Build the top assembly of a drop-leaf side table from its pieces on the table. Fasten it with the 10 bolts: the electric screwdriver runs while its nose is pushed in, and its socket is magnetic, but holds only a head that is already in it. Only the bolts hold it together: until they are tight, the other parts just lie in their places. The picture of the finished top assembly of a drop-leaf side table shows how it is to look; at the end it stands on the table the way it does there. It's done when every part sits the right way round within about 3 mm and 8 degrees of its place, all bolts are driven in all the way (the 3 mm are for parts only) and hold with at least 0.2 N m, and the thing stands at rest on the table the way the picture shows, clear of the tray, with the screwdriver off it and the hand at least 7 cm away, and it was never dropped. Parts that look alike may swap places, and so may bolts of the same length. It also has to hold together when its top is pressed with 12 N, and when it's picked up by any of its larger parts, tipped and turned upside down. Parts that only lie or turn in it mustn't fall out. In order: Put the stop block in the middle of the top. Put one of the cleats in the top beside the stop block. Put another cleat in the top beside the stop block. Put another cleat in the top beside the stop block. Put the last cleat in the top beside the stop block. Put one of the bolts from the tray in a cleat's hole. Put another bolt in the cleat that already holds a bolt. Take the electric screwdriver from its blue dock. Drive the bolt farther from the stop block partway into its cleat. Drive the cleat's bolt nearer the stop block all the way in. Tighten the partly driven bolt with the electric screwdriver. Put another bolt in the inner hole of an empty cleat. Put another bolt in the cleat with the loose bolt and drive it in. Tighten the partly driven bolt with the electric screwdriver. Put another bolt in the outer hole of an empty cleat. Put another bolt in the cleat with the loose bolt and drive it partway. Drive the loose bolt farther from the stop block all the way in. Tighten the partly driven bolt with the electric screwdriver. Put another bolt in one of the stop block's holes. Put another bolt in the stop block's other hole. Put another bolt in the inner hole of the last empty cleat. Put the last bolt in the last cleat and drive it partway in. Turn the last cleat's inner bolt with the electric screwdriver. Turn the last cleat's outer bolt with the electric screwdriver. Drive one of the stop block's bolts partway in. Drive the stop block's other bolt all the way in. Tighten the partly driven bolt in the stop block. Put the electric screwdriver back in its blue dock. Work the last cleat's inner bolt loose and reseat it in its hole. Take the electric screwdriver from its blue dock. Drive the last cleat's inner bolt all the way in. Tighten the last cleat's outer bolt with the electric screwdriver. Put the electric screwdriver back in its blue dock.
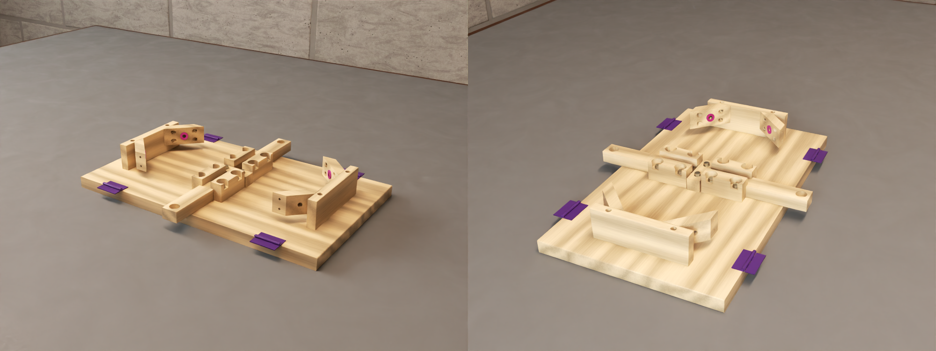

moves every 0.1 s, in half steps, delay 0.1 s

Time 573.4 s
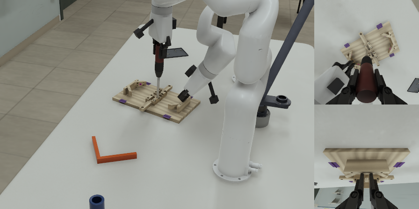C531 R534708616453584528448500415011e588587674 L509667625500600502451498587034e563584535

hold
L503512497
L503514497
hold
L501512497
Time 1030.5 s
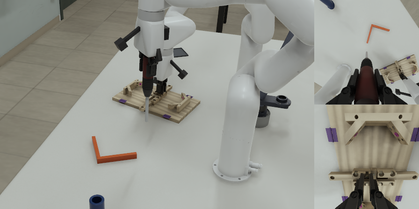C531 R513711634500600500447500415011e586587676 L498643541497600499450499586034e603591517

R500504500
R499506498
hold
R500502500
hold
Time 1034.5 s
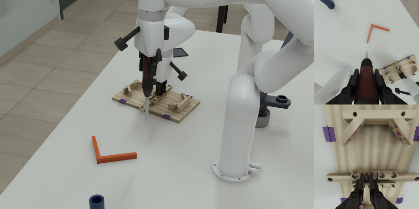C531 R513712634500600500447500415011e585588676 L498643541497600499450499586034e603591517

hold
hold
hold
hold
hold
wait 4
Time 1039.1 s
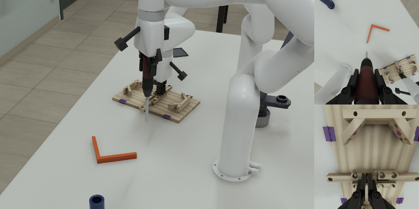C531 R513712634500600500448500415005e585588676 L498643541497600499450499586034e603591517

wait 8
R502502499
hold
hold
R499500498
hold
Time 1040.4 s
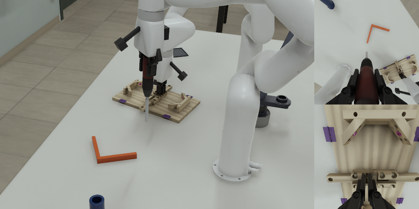C531 R513712634500600500447500415005e585588676 L498643541497600499450499586034e603591517

hold
hold
hold
hold
hold
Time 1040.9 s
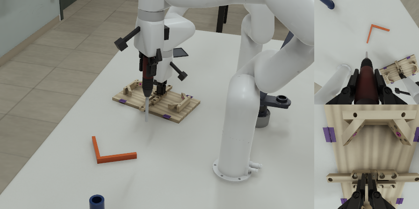C531 R513712634500600500447500415005e585588676 L498643541497600499450499586034e603591517

hold
hold
hold
R500500500
hold
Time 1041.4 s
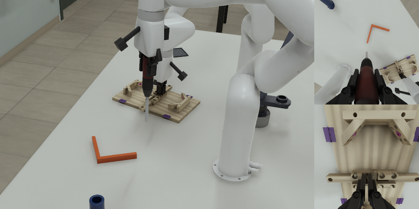C531 R513712634500600500447500415005e585588676 L498643541497600499450499586034e603591517

hold
R500498500
hold
hold
hold
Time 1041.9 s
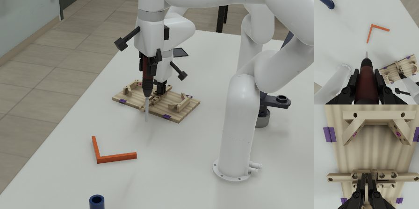C531 R513712634500600500447500415005e585588676 L498643541497600499450499586034e603591517

R500498500
hold
R502498499
R502498499
R500498500
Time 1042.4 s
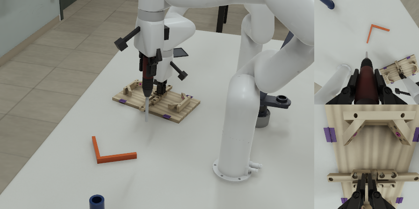C531 R513712634500600500447500415005e585588676 L498643541497600499450499586034e603591517

hold
R497496499
hold
R500496500
hold
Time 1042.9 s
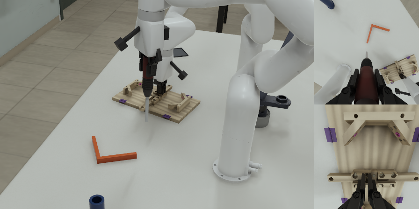C531 R513712634500600500448500415005e585587676 L498643541497600499450499586034e603591517

R500500500
hold
hold
hold
hold
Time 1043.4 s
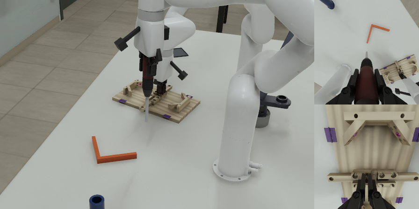C531 R513712634500600500447500415005e585587676 L498643541497600499450499586034e603591517

hold
hold
hold
hold
hold
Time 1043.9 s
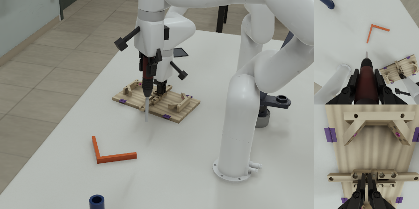C531 R513712634500600500447500415005e585587676 L498643541497600499450499586034e603591517

hold
hold
hold
hold
hold
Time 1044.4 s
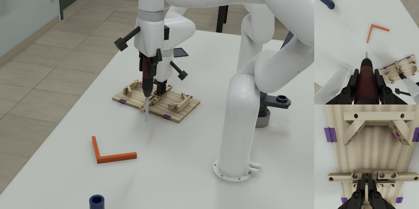C531 R513712634500600500447500415005e585587676 L498643541497600499450499586034e603591517

hold
hold
hold
hold
hold
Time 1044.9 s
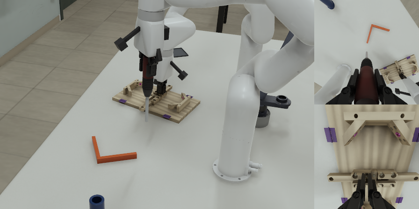C531 R513712634500600500447500415005e585587676 L498643541497600499450499586034e603591517

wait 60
R499500498500498500500
R499500498500496500500
R499500498502490499500
R498498501502486499500
R498496501502482499500
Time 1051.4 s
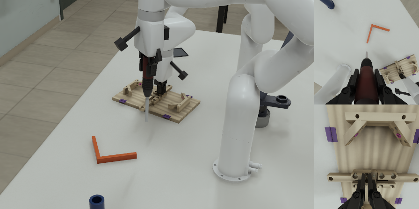C531 R513712634500600501453501412005e585588676 L498643541497600499450499586034e603591517

R498496501500480500500
R497498499502480499500
R498498501502480499500
R500496500502480499500
R500496500500482500500
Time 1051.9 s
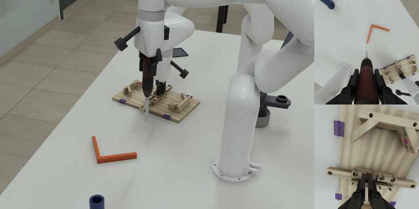C531 R513711634501600502468502405005e585588676 L498643541497600499450499586034e603591517

R499498498499486498500
R500502500499494498500
R500500500500500500500
hold
hold
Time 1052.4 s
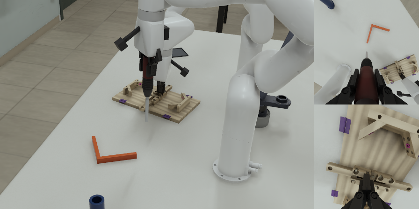C531 R513711634501600502475502403000e585588676 L498643541497600499450499586034e603591517

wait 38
R500498500
R500494500500500500514
R500492500500500500511
R500494500
R500496500
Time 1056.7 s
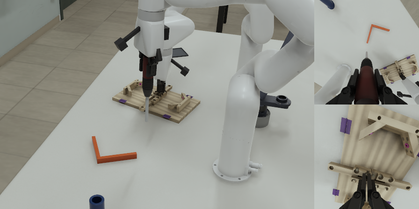C531 R513710634501600502475502403012e586587676 L498643541497600499450499586034e603591517

hold
hold
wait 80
R500502500
R500504500
R500508500
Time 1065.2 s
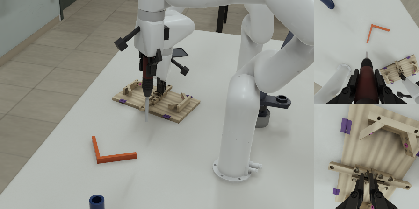C531 R513710634501600502475502403011e585587676 L498643541497600499450499586034e603591517

R500510500
R500510500
R502508499
R502506499
R500506500
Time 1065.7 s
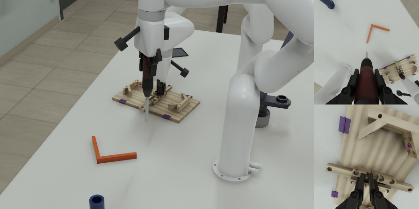C531 R513712634501600502475502403011e584588676 L498643541497600499450499586034e603591517

hold
hold
R501504502
hold
hold
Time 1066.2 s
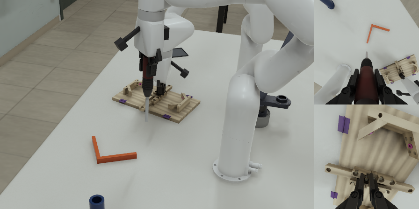C531 R513712634501600502475502403011e584588676 L498643541497600499450499586034e603591517

hold
hold
hold
hold
hold
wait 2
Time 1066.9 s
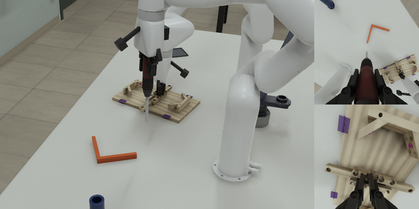C531 R513712634501600502475502403011e584588676 L498643541497600499450499586034e603591517

hold
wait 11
R503504501500500500489
hold
hold
hold
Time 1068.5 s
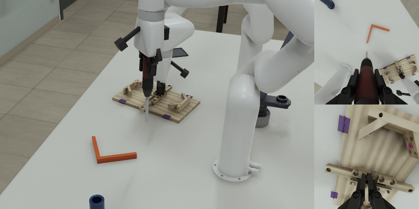C531 R513712634501600502475502403005e584588676 L498643541497600499450499586034e603591517

hold
hold
hold
hold
hold
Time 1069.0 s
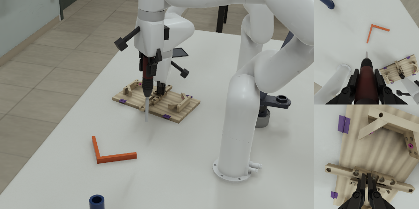C531 R513712634501600502475502403005e584588676 L498643541497600499450499586034e603591517

hold
hold
hold
hold
R500502500
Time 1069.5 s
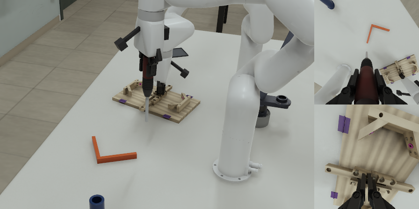C531 R513712634501600502475502403005e584588676 L498643541497600499450499586034e603591517

hold
hold
R502500499
hold
R499498498
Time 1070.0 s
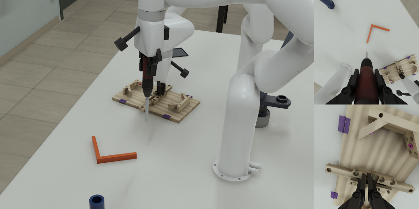C531 R513712634501600502475502403005e584588676 L498643541497600499450499586034e603591517

hold
hold
hold
hold
hold
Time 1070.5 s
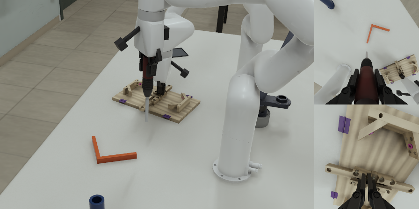C531 R513712634501600502475502403005e584588676 L498643541497600499450499586034e603591517

hold
hold
R500498500
hold
R500498500
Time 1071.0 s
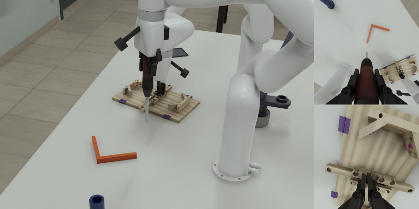C531 R513712634501600502475502403005e584588676 L498643541497600499450499586034e603591517

R500498500
hold
hold
R499498498
hold
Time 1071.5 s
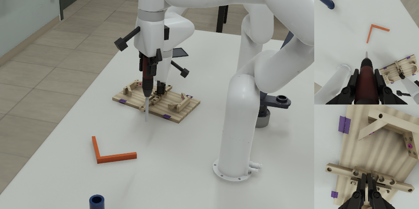C531 R513712634501600502475502403005e584588676 L498643541497600499450499586034e603591517

R499496498
R500496500
hold
hold
R500496500
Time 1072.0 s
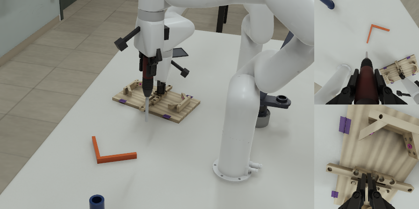C531 R513712634501600502475502403005e584588676 L498643541497600499450499586034e603591517

hold
hold
hold
R497496499
hold
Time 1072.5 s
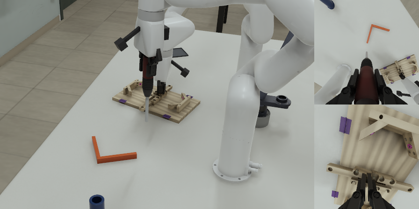C531 R513711634501600502475502403005e585588676 L498643541497600499450499586034e603591517

R499496498
hold
R499494498
R500500500
hold
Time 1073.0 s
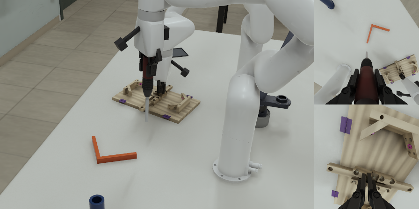C531 R513711634501600502475502403005e585588676 L498643541497600499450499586034e603591517

hold
hold
hold
hold
hold
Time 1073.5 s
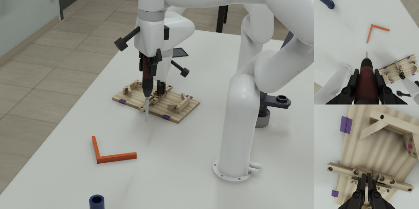C531 R513711634501600502475502403005e585588676 L498643541497600499450499586034e603591517

hold
hold
hold
hold
hold
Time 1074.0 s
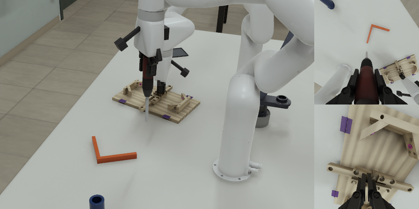C531 R513711634501600502475502403005e585588676 L498643541497600499450499586034e603591517

hold
hold
hold
hold
hold
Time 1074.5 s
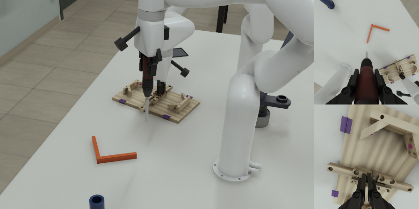C531 R513711634501600502475502403005e585588676 L498643541497600499450499586034e603591517

hold
hold
hold
hold
hold
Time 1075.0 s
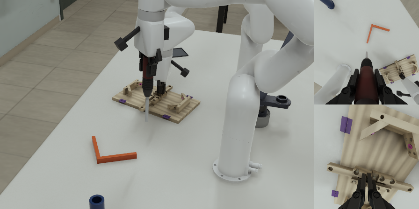C531 R513711634501600502475502403005e585588676 L498643541497600499450499586034e603591517

hold
hold
hold
hold
hold
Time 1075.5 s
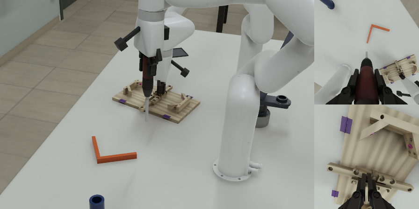C531 R513711634501600502475502403005e585588676 L498643541497600499450499586034e603591517

hold
hold
hold
hold
hold
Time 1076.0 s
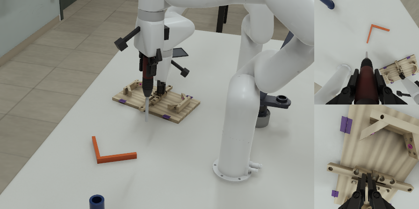C531 R513711634501600502475502403005e585588676 L498643541497600499450499586034e603591517

hold
hold
hold
hold
hold
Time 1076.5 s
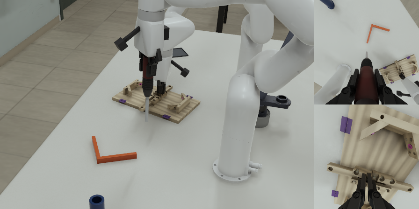C531 R513711634501600502475502403005e585588676 L498643541497600499450499586034e603591517

hold
hold
hold
hold
hold
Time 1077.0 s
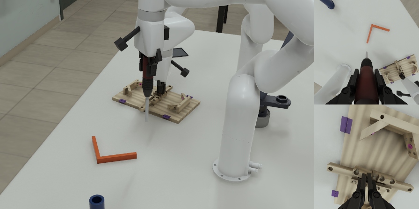C531 R513711634501600502475502403005e585588676 L498643541497600499450499586034e603591517

hold
hold
hold
hold
hold
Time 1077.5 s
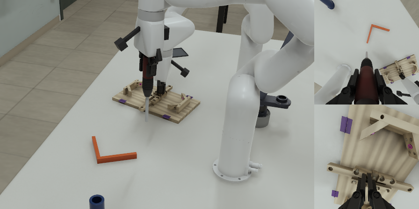C531 R513711634501600502475502403005e585588676 L498643541497600499450499586034e603591517

hold
hold
hold
hold
hold
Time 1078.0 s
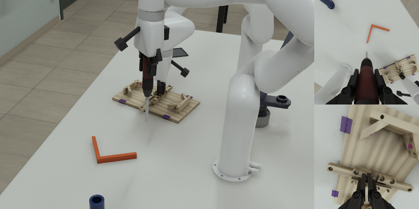C531 R513711634501600502475502403005e585588676 L498643541497600499450499586034e603591517

hold
hold
hold
hold
hold
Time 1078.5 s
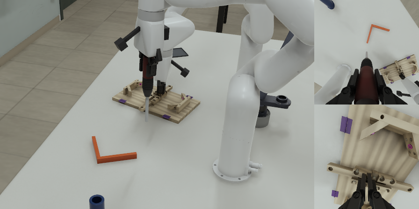C531 R513711634501600502475502403005e585588676 L498643541497600499450499586034e603591517

hold
hold
hold
hold
hold
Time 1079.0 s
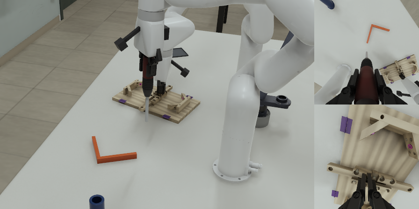C531 R513711634501600502475502403005e585588676 L498643541497600499450499586034e603591517

hold
hold
hold
hold
hold
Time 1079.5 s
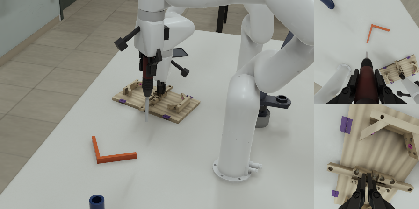C531 R513711634501600502475502403005e585588676 L498643541497600499450499586034e603591517

hold
hold
hold
hold
hold
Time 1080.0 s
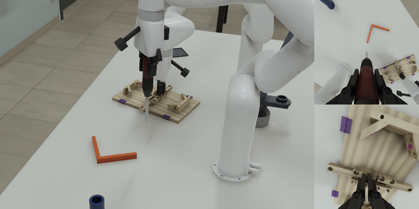C531 R513711634501600502475502403005e585588676 L498643541497600499450499586034e603591517

hold
hold
hold
hold
hold
